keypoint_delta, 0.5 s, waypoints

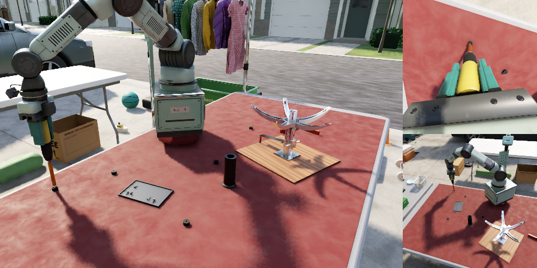R -470 362 795, -1 100 0, 15 0 99, 34. Camera 548, 0 40 92, 100 -1 0

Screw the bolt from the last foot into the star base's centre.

R500502500504501534494501467
